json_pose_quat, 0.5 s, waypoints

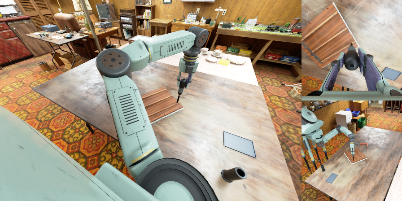R 743 97 962, 0 0 -100, 42 -91 0, 36. Base. Head 28 47. Camera 227 38 1336, 60 32 -73, 47 -88 0
{"arm": {"position": [0.743, 0.097, 0.962], "rotation": [0.002, 0.977, 0.213, -0.001], "gripper": 0.036}, "base": [0.000, 0.000, 0.000], "head": [0.492, 0.822]}

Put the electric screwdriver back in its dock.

{"arm": {"position": [0.743, 0.097, 0.968], "rotation": [0.002, 0.977, 0.213, 0.000], "gripper": 0.000}, "head": [0.493, 0.822]}
